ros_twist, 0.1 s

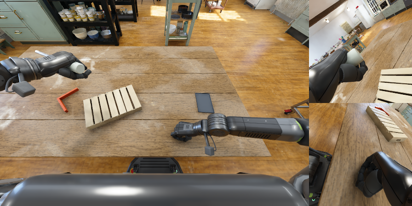R 233 -128 753, -16 6 -99, 34 94 0, 0, tips 18 40 104, 19 53 106, 7 44 63, -10 42 56, -22 42 51. L 419 275 1034, 35 -24 -90, -74 51 -43, 0, tips 35 -63 103, 20 -37 69, 5 -35 69, -9 -31 64, -22 -30 62. Base. Head 0 53. Camera 101 1 1325, 53 0 -85, 0 -100 0

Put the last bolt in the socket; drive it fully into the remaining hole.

right_twist: {linear: {x: 0.000, y: 0.000, z: 0.000}, angular: {x: 0.00, y: 0.00, z: 0.00}}
right_gripper: {position: 0.000}
right_thumb: {thumb_x: 0.000, thumb_y: 0.000, thumb_z: 0.000}
right_index: {index_x: 0.000, index_y: 0.000, index_z: 0.000}
right_middle: {middle_x: 0.000, middle_y: 0.000, middle_z: 0.000}
right_ring: {ring_x: 0.000, ring_y: 0.000, ring_z: 0.000}
right_little: {little_x: 0.000, little_y: 0.000, little_z: 0.000}
left_twist: {linear: {x: 0.000, y: 0.000, z: 0.000}, angular: {x: 0.00, y: 0.00, z: 0.00}}
left_gripper: {position: 0.000}
left_thumb: {thumb_x: 0.000, thumb_y: 0.000, thumb_z: 0.000}
left_index: {index_x: 0.000, index_y: 0.000, index_z: 0.000}
left_middle: {middle_x: 0.000, middle_y: 0.000, middle_z: 0.000}
left_ring: {ring_x: 0.000, ring_y: 0.000, ring_z: 0.000}
left_little: {little_x: 0.000, little_y: 0.000, little_z: 0.000}
cmd_vel: {linear: {x: 0.000, y: 0.000}, angular: {z: 0.00}}
head: {pan: 0.00, tilt: 0.00}
